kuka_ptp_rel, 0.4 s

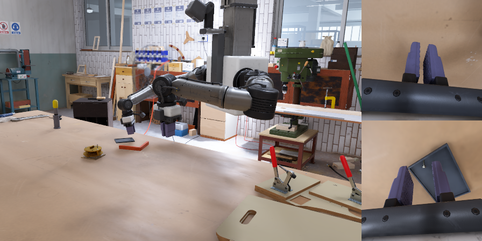R joints 50 75 -71 93 86 -80 -136, 409 -504 53, -19 7 -98, 46 89 -2, 31. L joints 83 60 -77 106 93 -99 66, 489 330 262, -8 -3 -100, -34 94 0, 10. Torso joints 315. Base. Camera 894 1362 557, -39 -89 -22, -92 40 1

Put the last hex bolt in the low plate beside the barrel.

R: PTP_REL {A1 2.00, A2 -5.54, A3 -0.40, A4 -9.78, A5 6.32, A6 -13.09, A7 -9.76}
R: GRIP(26.5)
